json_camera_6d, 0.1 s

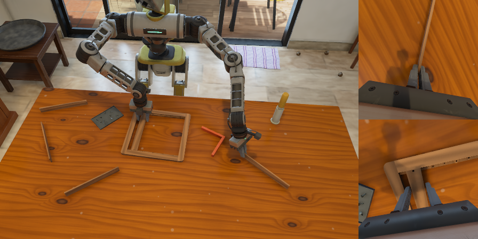R -193 -5 1508, 0 64 77, 99 11 -9, 38. L 306 163 1344, 25 79 56, -69 55 -46, 5. Base. Camera 1171, 0 -64 -77
{"right": {"position": [-0.193, -0.005, 1.508], "rotation": [0.142, -0.761, 0.633, 0.990, 0.109, -0.090], "gripper": 0.038}, "left": {"position": [0.306, 0.163, 1.344], "rotation": [0.674, 0.275, -0.686, -0.695, 0.552, -0.461], "gripper": 0.005}, "base": [0.000, 0.000, 0.000]}

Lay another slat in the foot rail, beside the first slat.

{"right": {"position": [-0.193, -0.004, 1.505], "rotation": [0.142, -0.760, 0.635, 0.990, 0.120, -0.077], "gripper": 0.046}, "left": {"position": [0.301, 0.144, 1.328], "rotation": [0.688, 0.263, -0.677, -0.675, 0.574, -0.463], "gripper": 0.000}, "base": [0.000, 0.000, 0.000]}
